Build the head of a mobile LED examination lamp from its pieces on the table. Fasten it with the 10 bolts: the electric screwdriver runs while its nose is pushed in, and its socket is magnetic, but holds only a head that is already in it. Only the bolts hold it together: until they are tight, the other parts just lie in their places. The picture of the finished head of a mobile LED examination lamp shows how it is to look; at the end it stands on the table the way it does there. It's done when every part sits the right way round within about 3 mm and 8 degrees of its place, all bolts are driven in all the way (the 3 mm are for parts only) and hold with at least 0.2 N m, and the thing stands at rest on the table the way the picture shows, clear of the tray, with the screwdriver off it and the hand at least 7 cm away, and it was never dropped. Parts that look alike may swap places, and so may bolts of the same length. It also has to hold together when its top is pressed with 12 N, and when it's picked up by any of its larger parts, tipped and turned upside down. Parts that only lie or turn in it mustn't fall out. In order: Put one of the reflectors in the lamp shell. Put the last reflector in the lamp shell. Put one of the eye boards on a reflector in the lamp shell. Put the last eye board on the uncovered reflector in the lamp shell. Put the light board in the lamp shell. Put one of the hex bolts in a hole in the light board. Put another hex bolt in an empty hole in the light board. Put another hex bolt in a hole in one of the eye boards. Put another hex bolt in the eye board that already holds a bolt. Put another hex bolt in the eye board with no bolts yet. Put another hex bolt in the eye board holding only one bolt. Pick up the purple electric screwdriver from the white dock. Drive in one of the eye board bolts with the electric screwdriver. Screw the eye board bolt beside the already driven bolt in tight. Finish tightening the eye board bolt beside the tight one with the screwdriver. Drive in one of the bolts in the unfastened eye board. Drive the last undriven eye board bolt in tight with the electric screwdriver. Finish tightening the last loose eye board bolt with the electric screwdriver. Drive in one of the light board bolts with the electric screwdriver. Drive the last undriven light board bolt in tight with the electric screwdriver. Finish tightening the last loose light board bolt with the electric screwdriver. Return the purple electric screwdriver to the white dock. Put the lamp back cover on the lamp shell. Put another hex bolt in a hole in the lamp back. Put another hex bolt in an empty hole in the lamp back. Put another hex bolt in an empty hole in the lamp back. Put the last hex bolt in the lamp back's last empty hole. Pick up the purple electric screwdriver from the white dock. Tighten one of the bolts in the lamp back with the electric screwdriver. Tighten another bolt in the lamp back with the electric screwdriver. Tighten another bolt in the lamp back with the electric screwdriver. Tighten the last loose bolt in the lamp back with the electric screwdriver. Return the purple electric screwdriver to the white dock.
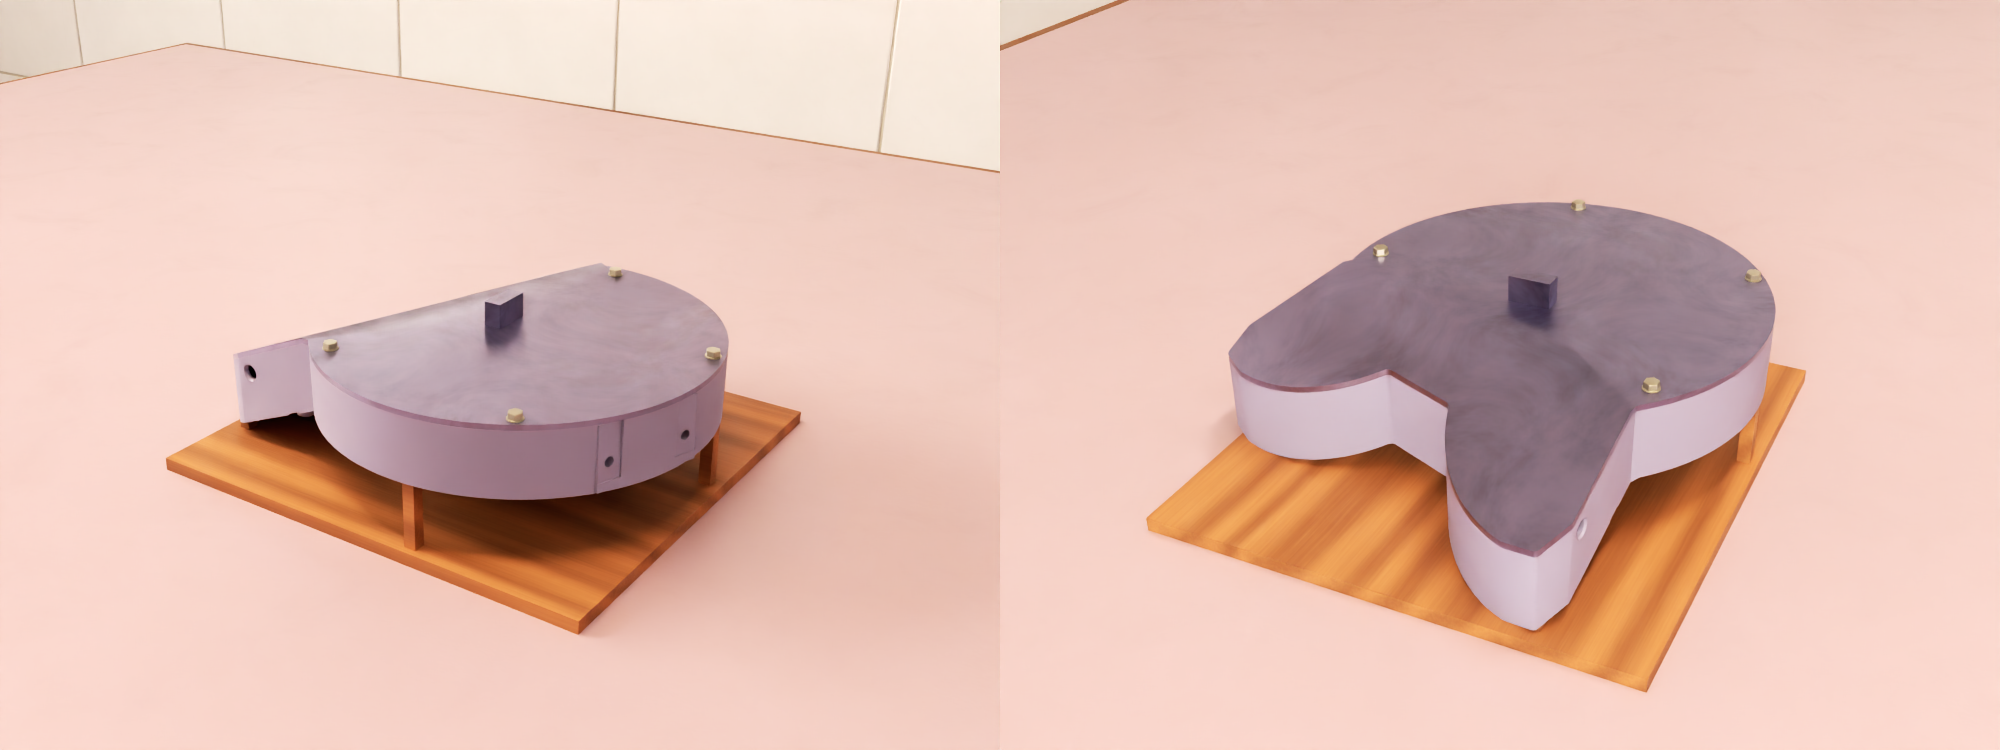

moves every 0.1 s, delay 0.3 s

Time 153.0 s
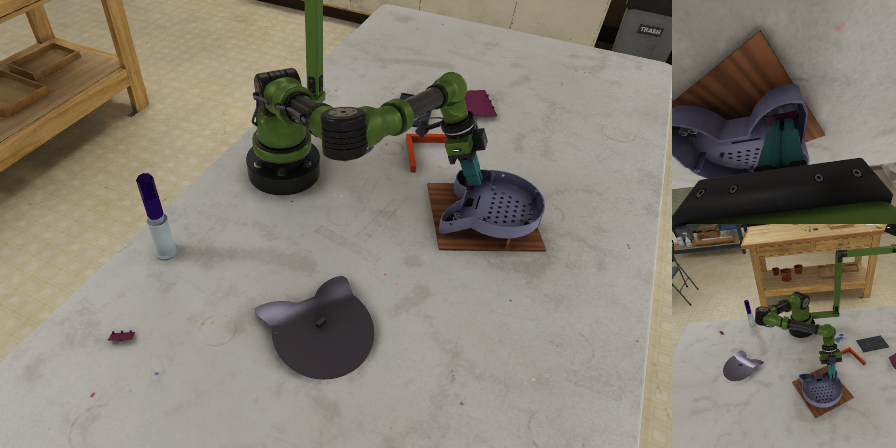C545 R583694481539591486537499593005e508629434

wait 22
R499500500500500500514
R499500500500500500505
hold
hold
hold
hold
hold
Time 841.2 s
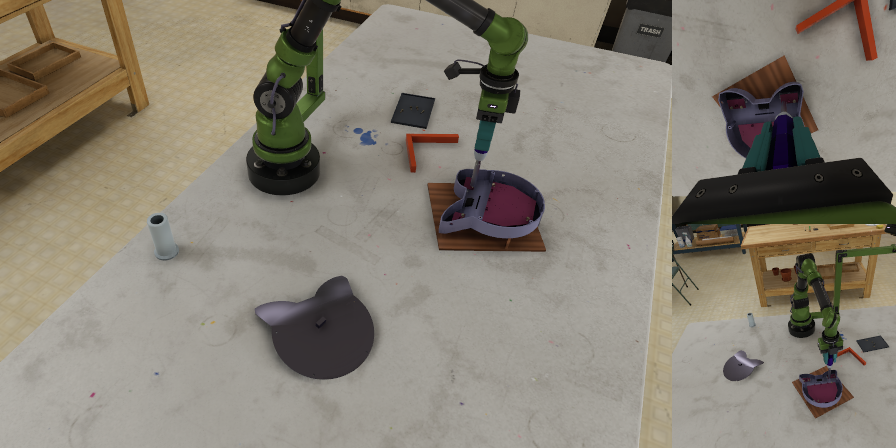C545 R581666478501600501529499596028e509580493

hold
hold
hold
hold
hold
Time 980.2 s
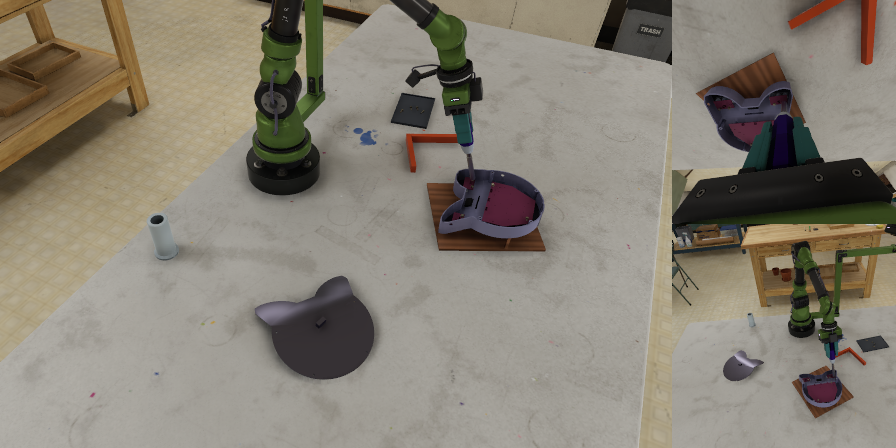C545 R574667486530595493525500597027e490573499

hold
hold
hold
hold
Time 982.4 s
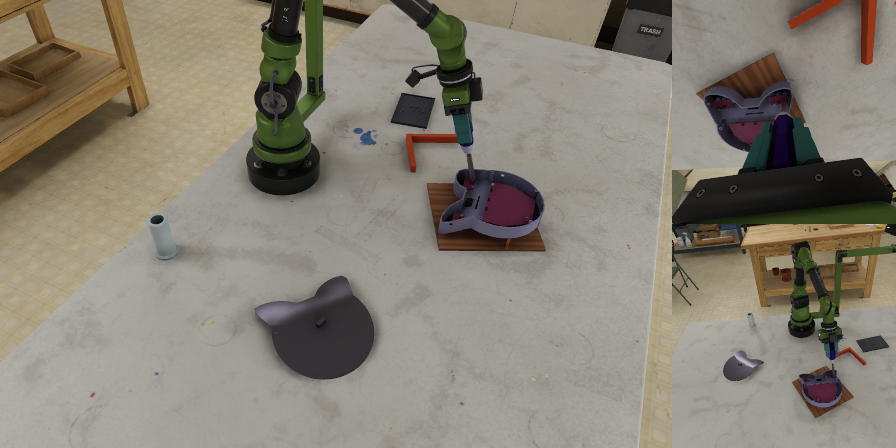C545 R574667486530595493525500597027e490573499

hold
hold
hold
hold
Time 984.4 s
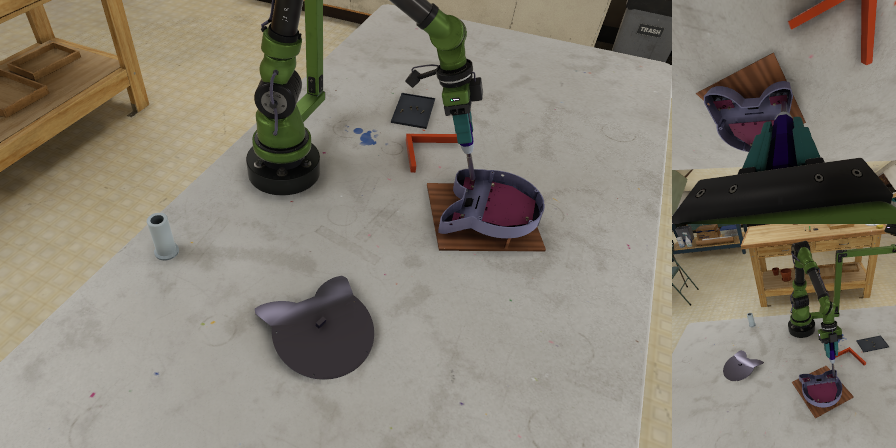C545 R574667486530595493525500597027e490573499

hold
hold
hold
hold
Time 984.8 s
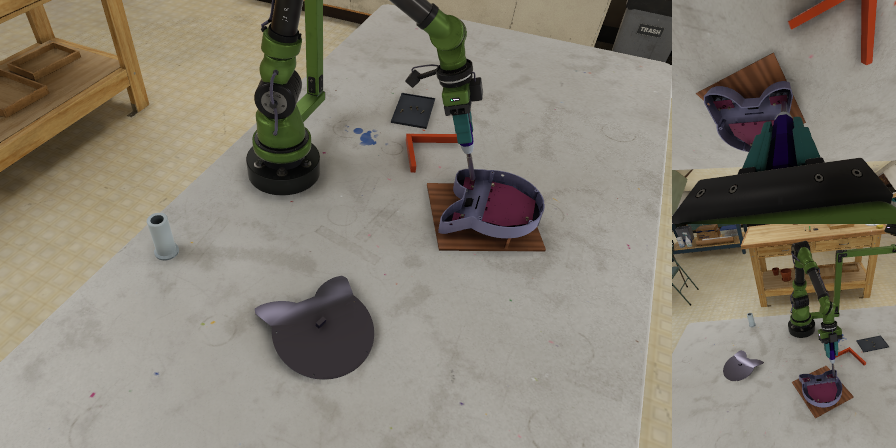C545 R574667486530595493525500597027e490573499

hold
hold
hold
hold
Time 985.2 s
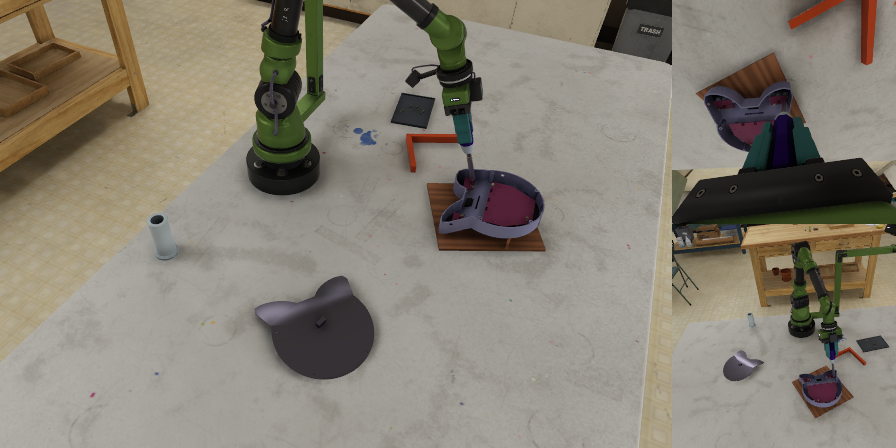C545 R574667486530595493525500597027e490573499

hold
hold
hold
hold
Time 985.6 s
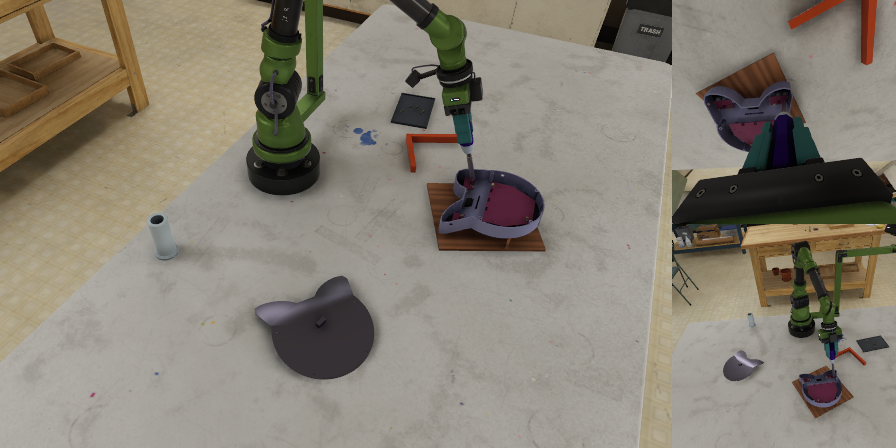C545 R574667486530595493525500597027e490573499

hold
hold
hold
hold
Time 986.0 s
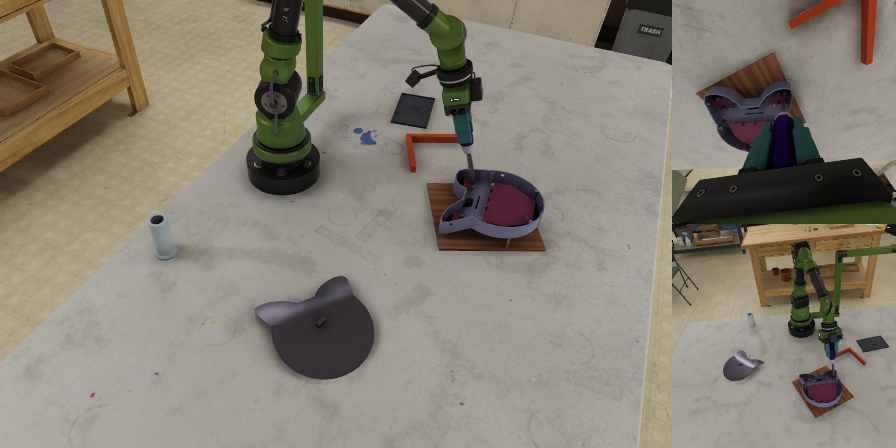C545 R574667486530595493525500597027e490573499

hold
hold
hold
hold
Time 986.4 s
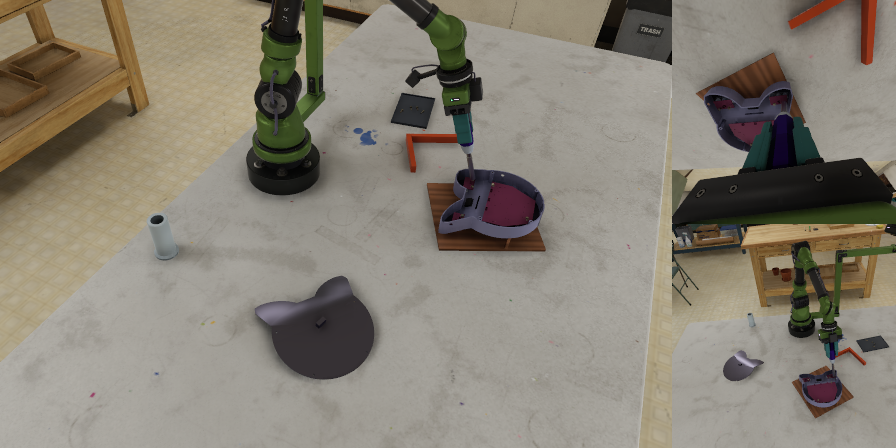C545 R574667486530595493525500597027e490573499

hold
hold
hold
hold
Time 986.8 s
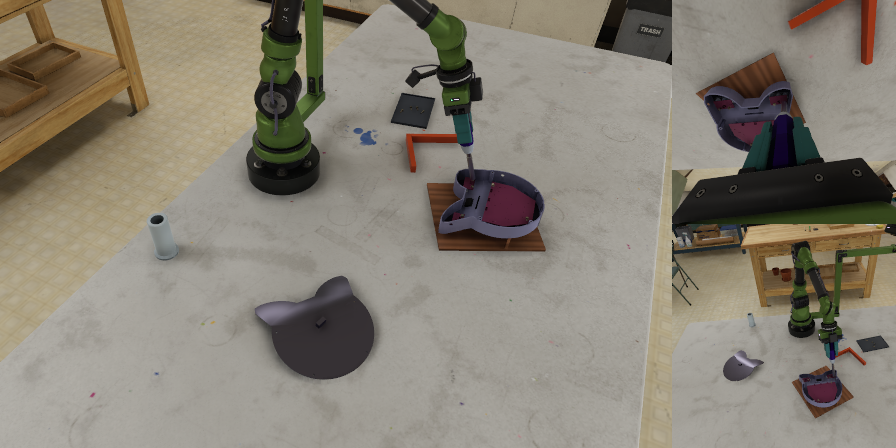C545 R574667486530595493525500597027e490573499

hold
hold
hold
R500501500
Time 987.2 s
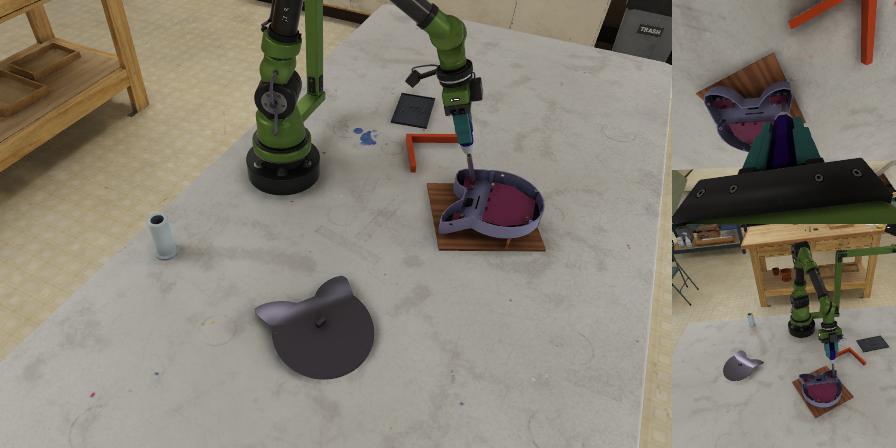C545 R574667486530595493525500597027e490573499

hold
R500502499
R501503499
R501504499
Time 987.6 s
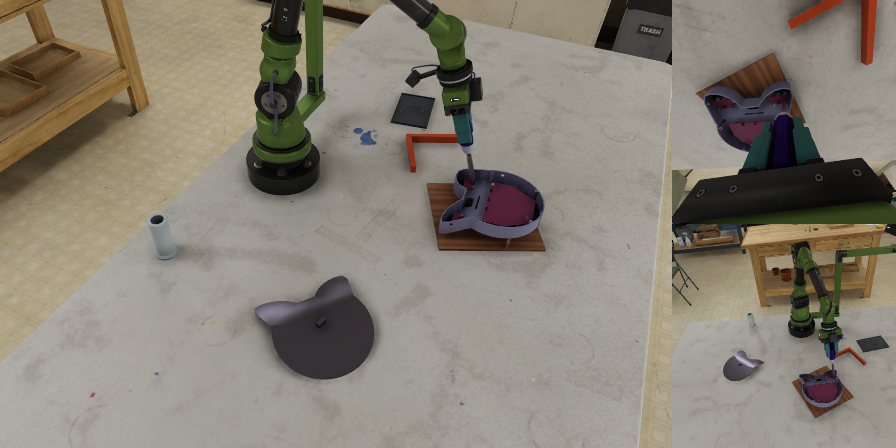C545 R574667486531595493525500597027e490573499

hold
R500503500
hold
hold
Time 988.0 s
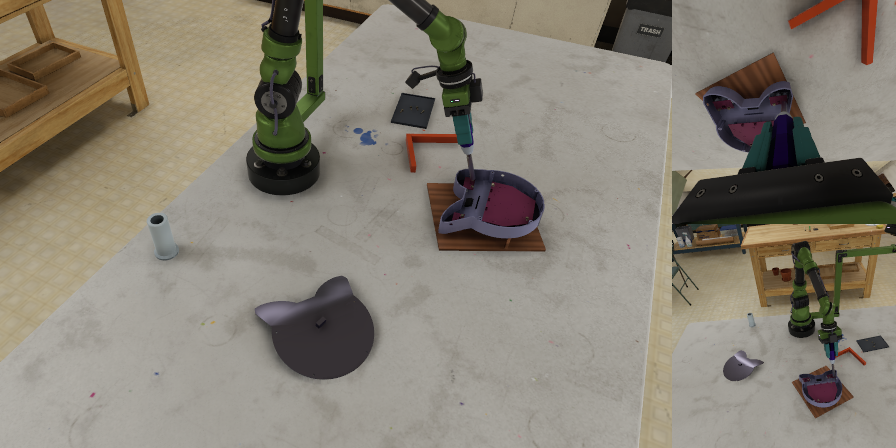C545 R574668486531595493525499597027e490573499

hold
R500501500
R499500500
R499499500
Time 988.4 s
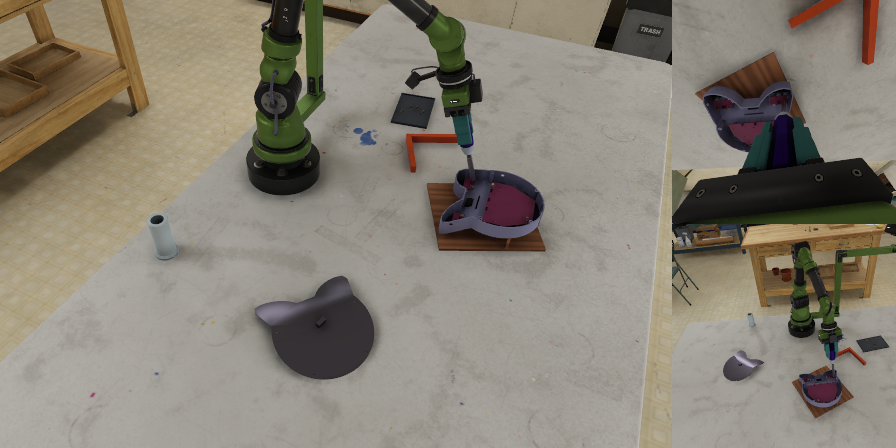C545 R574668486531595493525500597027e490573499

hold
hold
hold
hold
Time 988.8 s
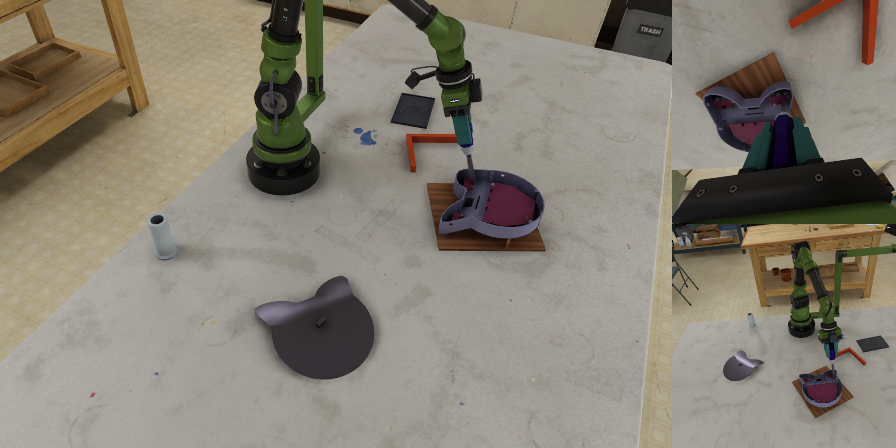C545 R574668486531595493525499597027e490573499

hold
hold
hold
hold
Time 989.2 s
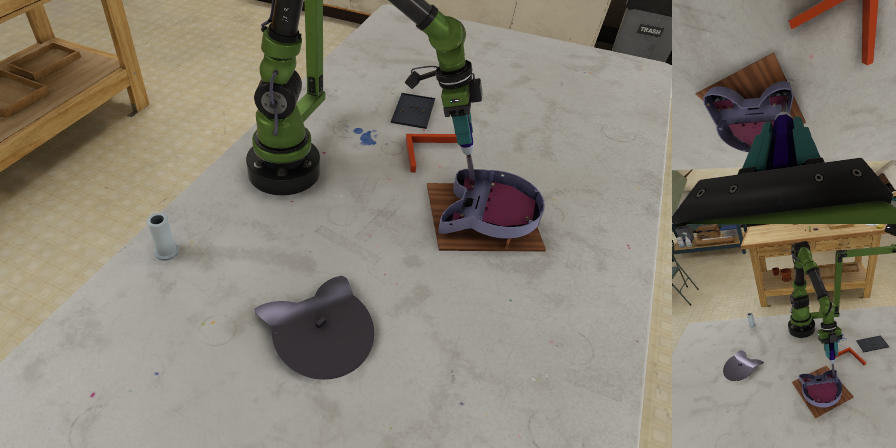C545 R574668486531595493525499597027e490573499

hold
hold
hold
hold
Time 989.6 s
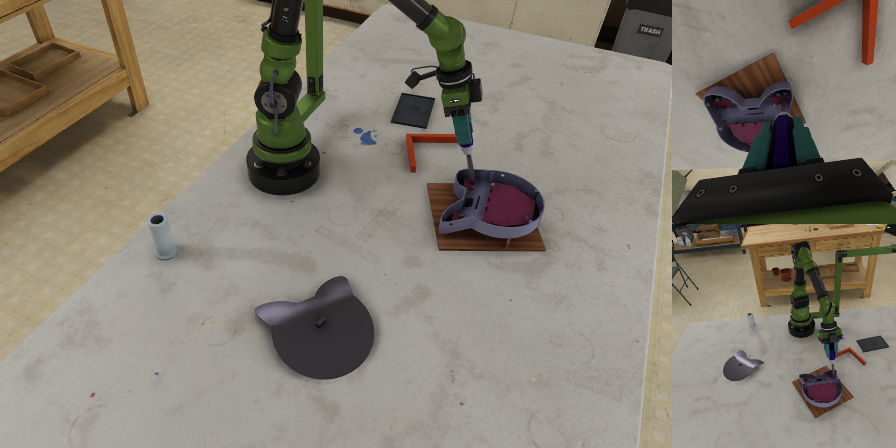C545 R574668486531595493525499597027e490573499

hold
hold
hold
hold
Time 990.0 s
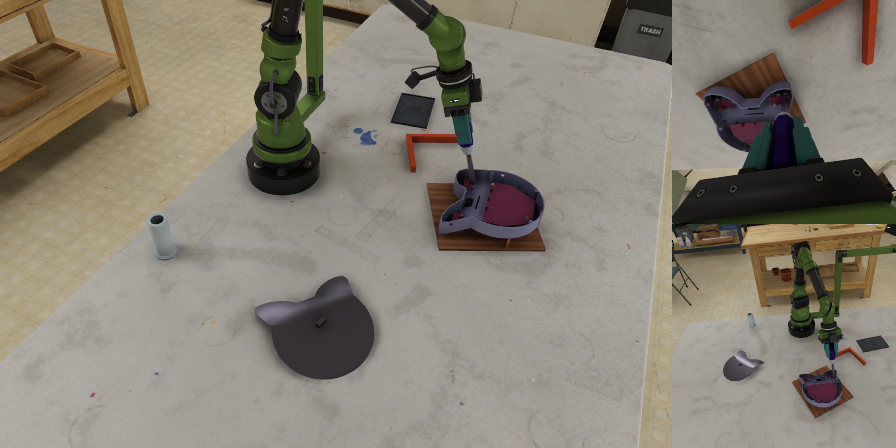C545 R574668486531595493525499597027e490573499

hold
hold
hold
hold
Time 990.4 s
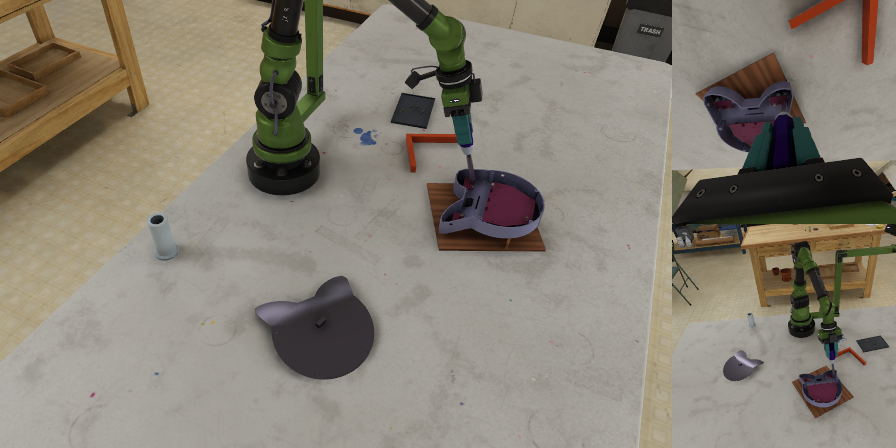C545 R574668486531595493525499597027e490573499

hold
hold
hold
hold
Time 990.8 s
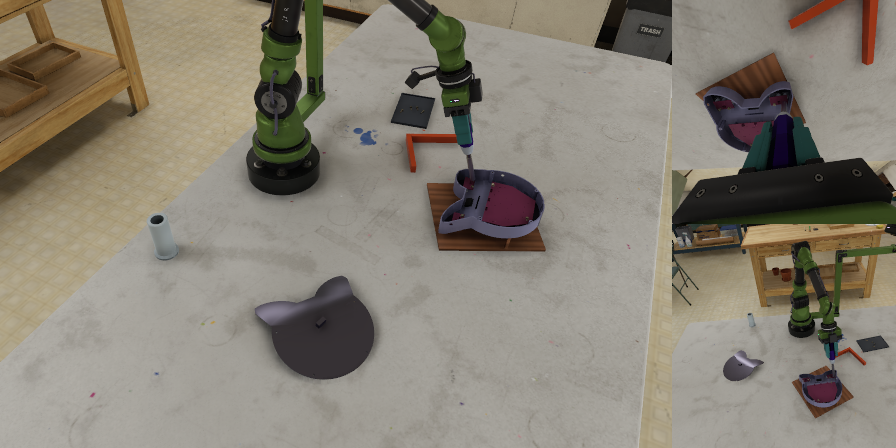C545 R574668486531595493525499597027e490573499

hold
hold
hold
hold
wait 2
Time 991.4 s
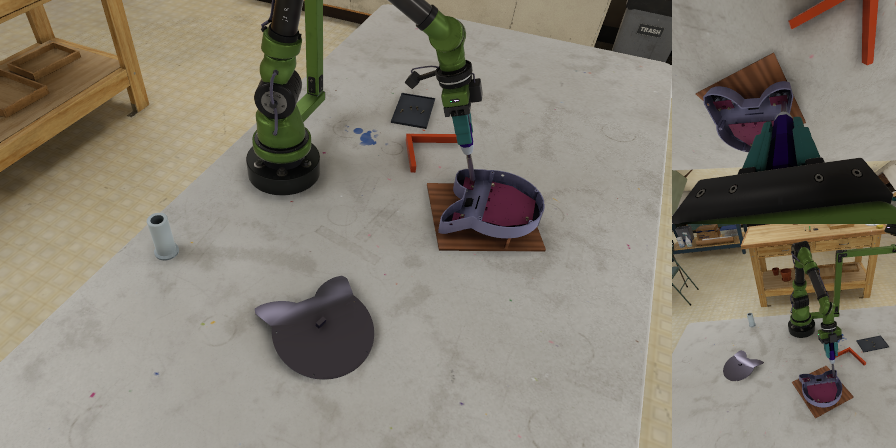C545 R574668486531595493525499597027e490573499

hold
hold
hold
hold
hold
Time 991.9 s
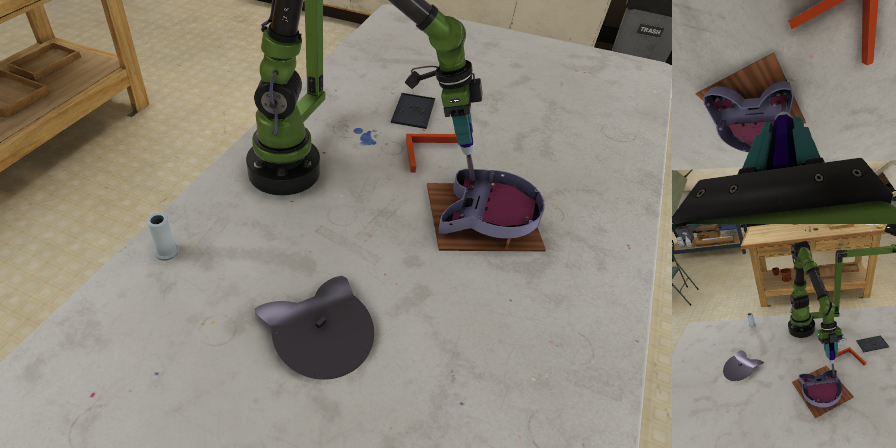C545 R574668486531595493525499597027e490573499

hold
hold
hold
hold
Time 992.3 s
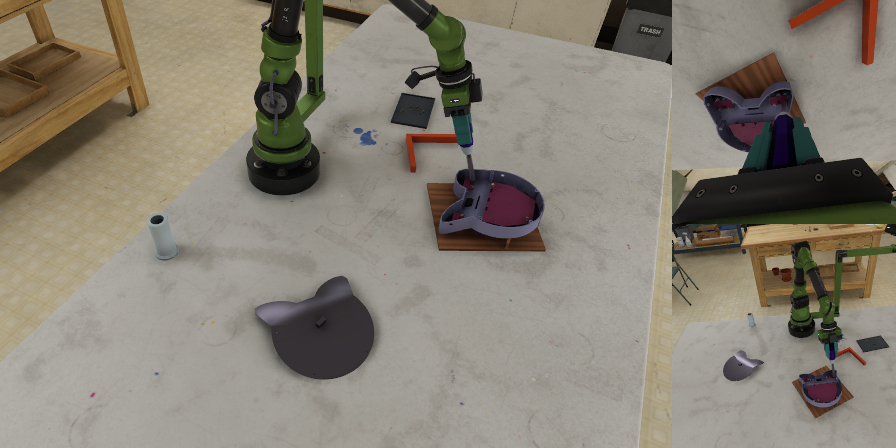C545 R574668486531595493525499597027e490573499

hold
hold
hold
hold
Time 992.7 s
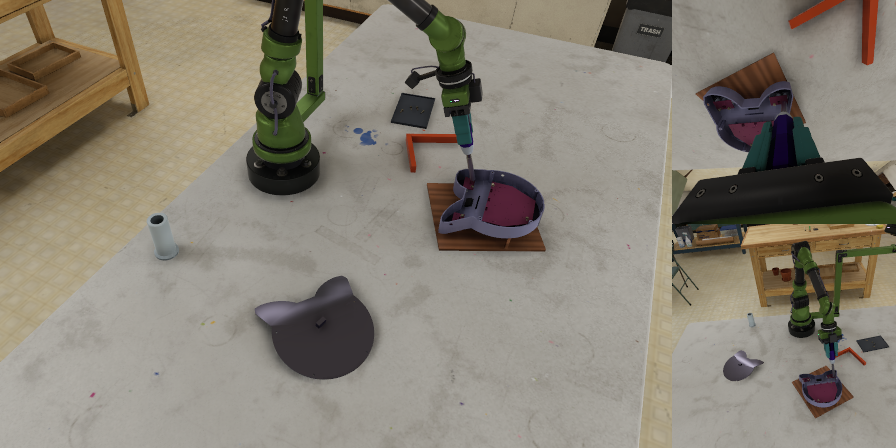C545 R574668486531595493525499597027e490573499

hold
hold
hold
hold
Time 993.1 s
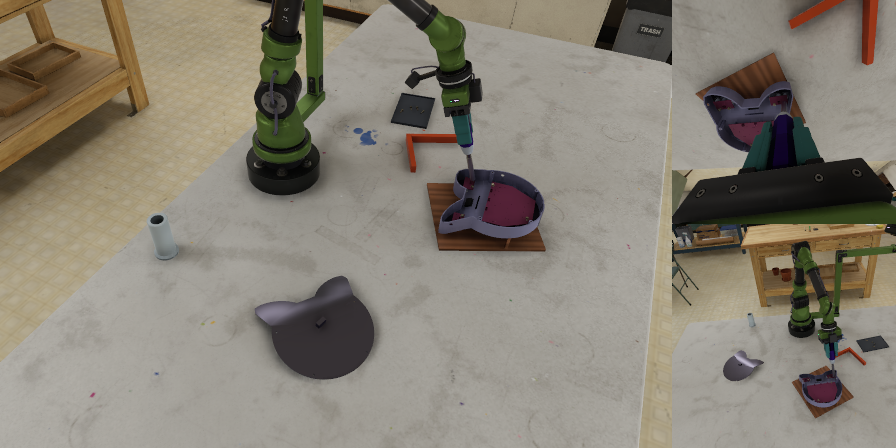C545 R574668486531595493525499597027e490573499

hold
hold
hold
hold
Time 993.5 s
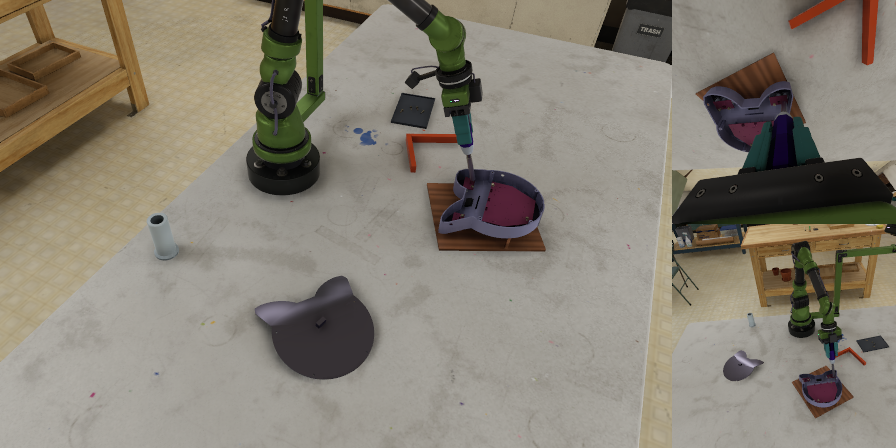C545 R574668486531595493525499597027e490573499

hold
hold
hold
hold
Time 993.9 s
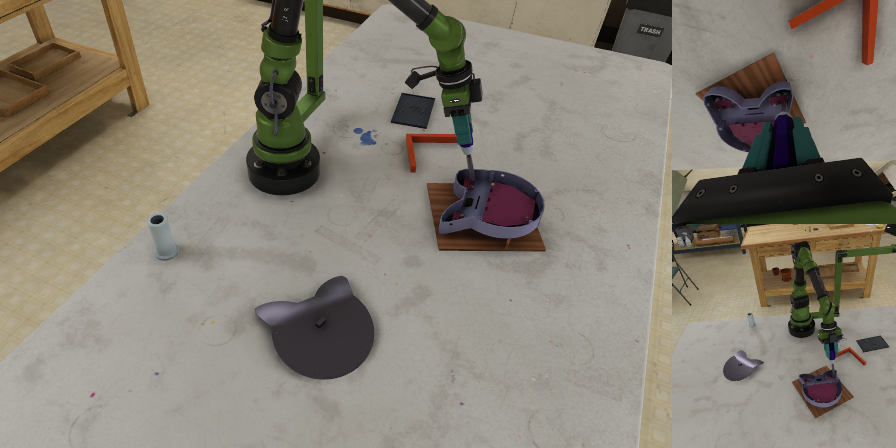C545 R574668486531595493525499597027e490573499

hold
hold
hold
hold
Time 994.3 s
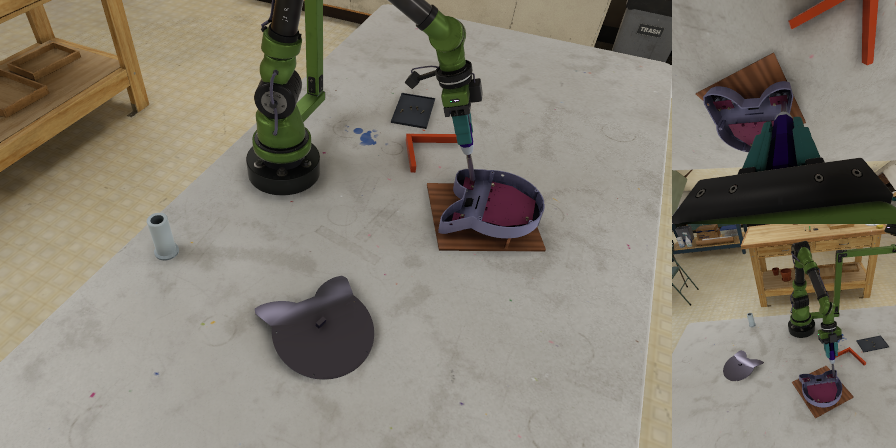C545 R574668486531595493525499597027e490573499

hold
hold
hold
hold
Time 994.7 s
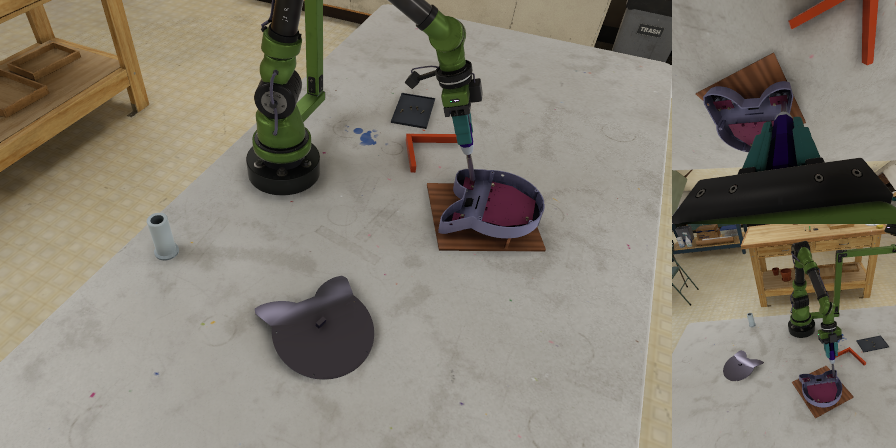C545 R574668486531595493525499597027e490573499

hold
hold
hold
hold
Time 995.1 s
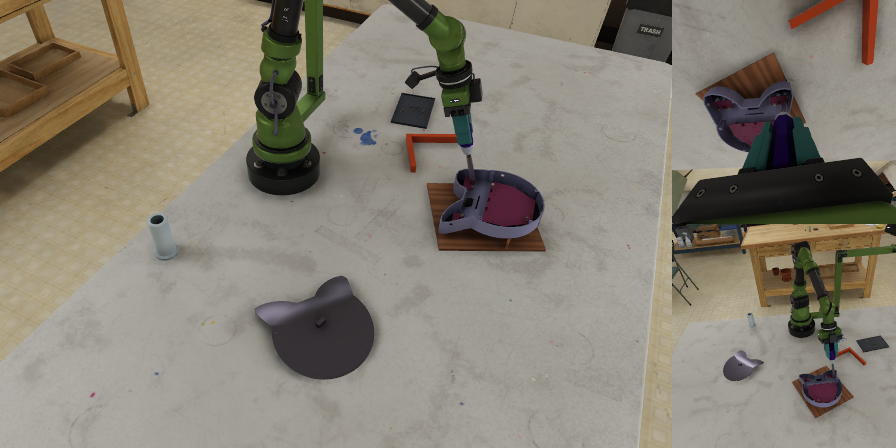C545 R574668486531595493525499597027e490573499

hold
hold
hold
hold
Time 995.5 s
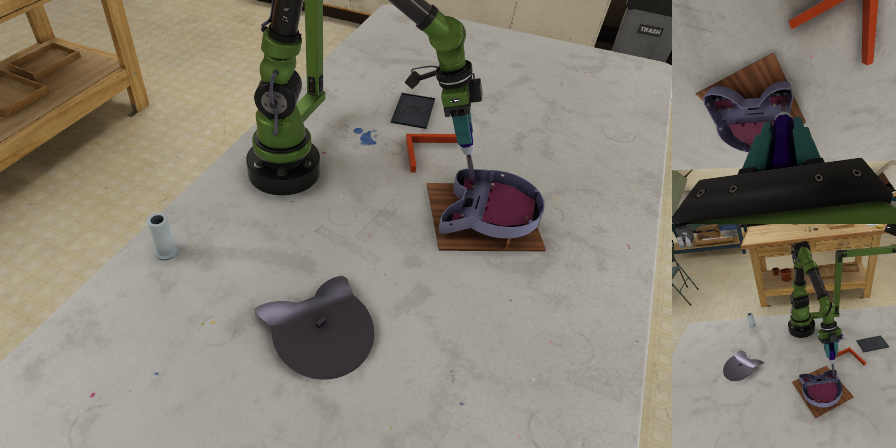C545 R574668486531595493525499597027e490573499

hold
hold
hold
hold
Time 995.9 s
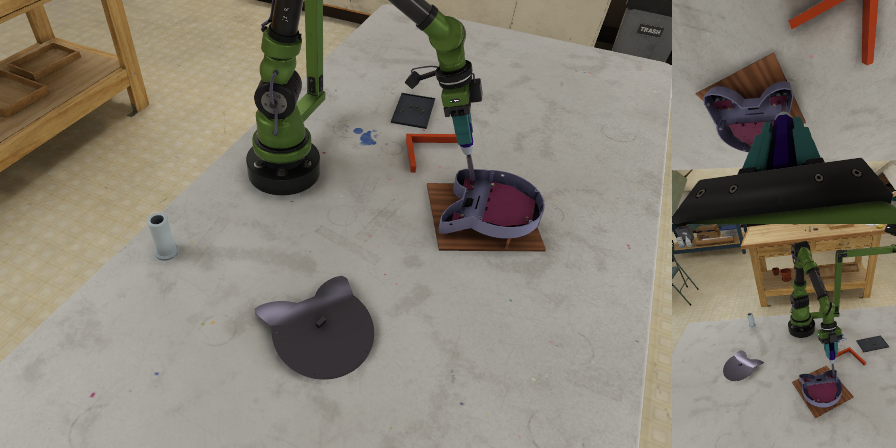C545 R574668486531595493525499597027e490573499

hold
hold
hold
hold
